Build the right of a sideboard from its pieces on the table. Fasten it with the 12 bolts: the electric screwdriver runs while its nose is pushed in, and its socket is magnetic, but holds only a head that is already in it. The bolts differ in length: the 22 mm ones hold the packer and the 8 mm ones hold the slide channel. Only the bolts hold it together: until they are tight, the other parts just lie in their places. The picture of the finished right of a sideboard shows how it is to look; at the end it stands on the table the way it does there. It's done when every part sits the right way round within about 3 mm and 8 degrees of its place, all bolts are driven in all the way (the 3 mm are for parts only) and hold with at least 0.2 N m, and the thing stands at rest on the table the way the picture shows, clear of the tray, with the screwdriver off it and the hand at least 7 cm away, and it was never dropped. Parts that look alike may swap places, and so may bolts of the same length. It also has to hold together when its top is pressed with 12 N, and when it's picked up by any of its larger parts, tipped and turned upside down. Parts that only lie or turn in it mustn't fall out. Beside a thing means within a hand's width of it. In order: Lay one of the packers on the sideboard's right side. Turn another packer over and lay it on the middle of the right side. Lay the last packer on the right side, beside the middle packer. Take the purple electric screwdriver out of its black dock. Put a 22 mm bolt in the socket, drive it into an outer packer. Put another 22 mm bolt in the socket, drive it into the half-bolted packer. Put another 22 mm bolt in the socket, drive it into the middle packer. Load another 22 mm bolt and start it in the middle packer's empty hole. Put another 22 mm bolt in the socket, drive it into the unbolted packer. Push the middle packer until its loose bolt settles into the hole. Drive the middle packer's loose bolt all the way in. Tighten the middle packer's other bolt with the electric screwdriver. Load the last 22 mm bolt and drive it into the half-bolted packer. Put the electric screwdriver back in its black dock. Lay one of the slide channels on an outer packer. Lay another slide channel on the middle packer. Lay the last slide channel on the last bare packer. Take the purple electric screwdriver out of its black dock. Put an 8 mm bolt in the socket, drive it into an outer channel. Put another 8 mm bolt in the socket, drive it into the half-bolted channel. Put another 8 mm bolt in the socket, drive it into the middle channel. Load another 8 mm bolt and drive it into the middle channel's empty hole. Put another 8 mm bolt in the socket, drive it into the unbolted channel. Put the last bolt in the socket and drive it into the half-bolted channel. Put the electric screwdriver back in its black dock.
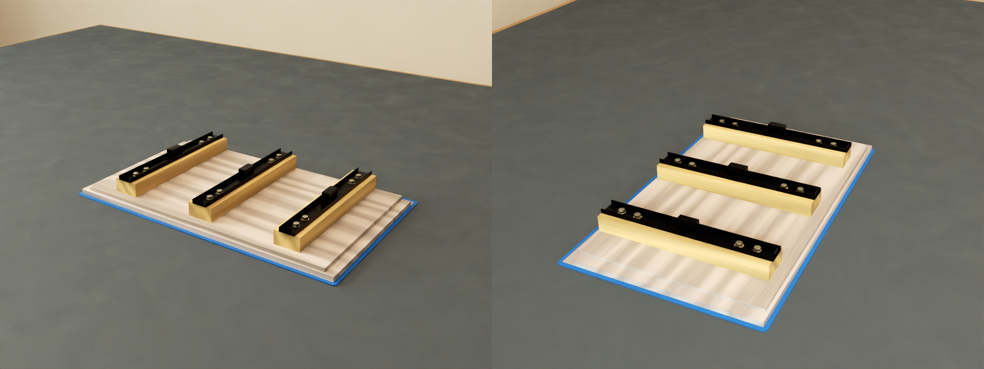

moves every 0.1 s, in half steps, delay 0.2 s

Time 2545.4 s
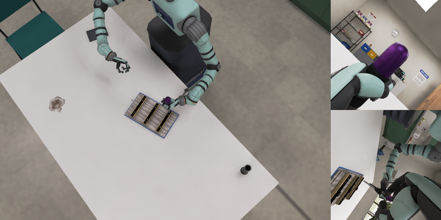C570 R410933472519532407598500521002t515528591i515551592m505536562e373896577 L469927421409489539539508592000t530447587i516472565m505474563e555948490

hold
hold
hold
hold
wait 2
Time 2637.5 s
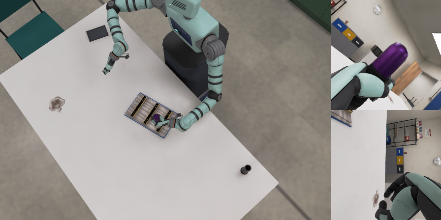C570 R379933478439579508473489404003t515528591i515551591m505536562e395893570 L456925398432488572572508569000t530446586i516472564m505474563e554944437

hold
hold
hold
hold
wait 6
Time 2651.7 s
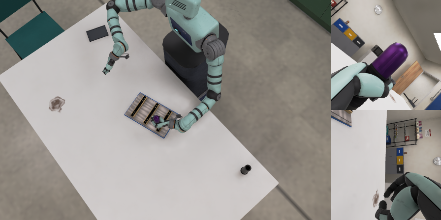C570 R379933478439579508473489404003t515528591i515551591m505536562e395893570 L455929397431489571571508570000t530446586i516472564m505474563e552945438

hold
hold
hold
hold
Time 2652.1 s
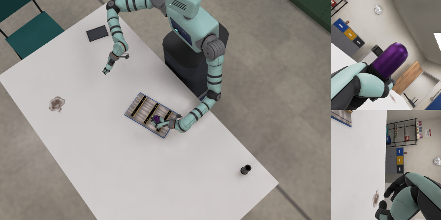C570 R379933478439579508473489404003t515528591i515551591m505536562e395893570 L455929397431489571571508570000t530446586i516472564m505474563e552945438

hold
hold
hold
hold
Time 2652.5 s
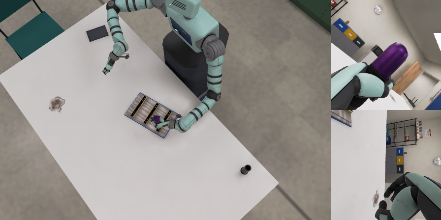C570 R379933478439579508473489404003t515528591i515551591m505536562e395893570 L455929397431489571571508570000t530446586i516472564m505474563e552945438

hold
hold
L499500503
L499502503
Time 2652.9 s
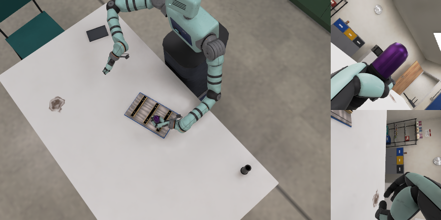C570 R379933478439579508473489404003t515528591i515551591m505536562e395893570 L455929397431489571571508570000t530446586i516472564m505474563e552945438

L499506503
hold
L500502500501500502500
L500504500
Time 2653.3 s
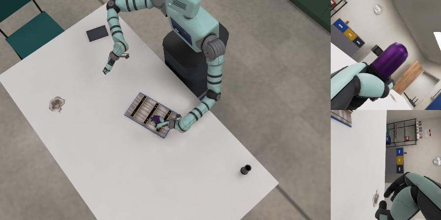C570 R379933479439579508473489404003t515528591i515551591m505536562e395893570 L455930397431490572571509570000t530446586i516472564m505474563e552945438

L503504501
R501496502 L503504501503500501500
L501504502
L501504502
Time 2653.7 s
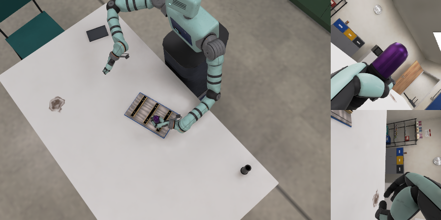C570 R379933479439579508473489404003t515528591i515551591m505536562e395893570 L455930397431489571571509570000t531446586i516472564m505474563e552945438

L501506502
hold
hold
L503504501
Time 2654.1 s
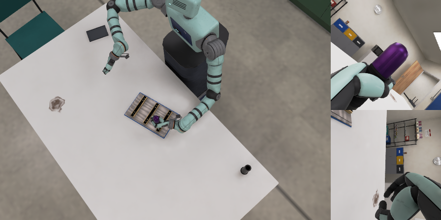C570 R379933479439579508473489404003t515528591i515551591m505536562e395893570 L455931397431489571571509570000t531446586i516472564m505474563e552945439

L503506501
hold
hold
hold
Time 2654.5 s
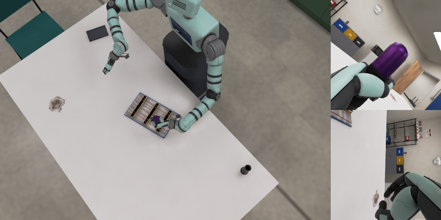C570 R379933479439579508473489404003t515528591i515551591m505536562e395893570 L455931397431489571571509570000t531446586i516472564m505474563e552945439

L500506500
hold
hold
L503506501
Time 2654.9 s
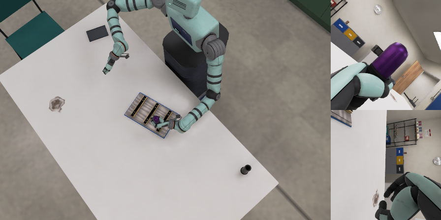C570 R379933479439579508473489404003t515528591i515551591m505536562e395893570 L455931397431489571571509570000t531446586i516472564m505474563e551945439

hold
hold
hold
L501506502
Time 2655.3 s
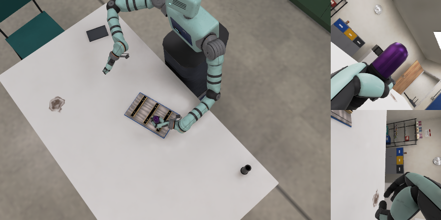C570 R379933479439579508473489404003t515528591i515551591m505536562e395893570 L455931397431489571571508570000t531446586i516472564m505474563e551945439

hold
hold
L503506501
hold
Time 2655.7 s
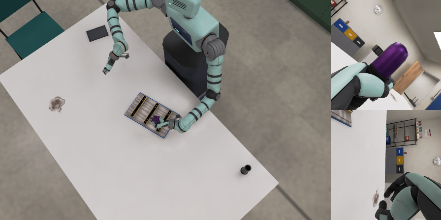C570 R379933479439579508473489404003t515528591i515551591m505536562e395893570 L455931397431490571571508570000t531446586i516472564m505474563e551945439

hold
hold
hold
L501508502
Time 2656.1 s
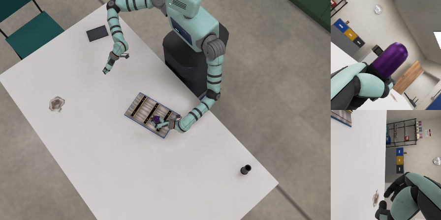C570 R379933479439579508473489404003t515528591i515551591m505536562e395893570 L455931397431490571571509570000t531446586i516472564m505474563e551945439

hold
L503506501
hold
hold
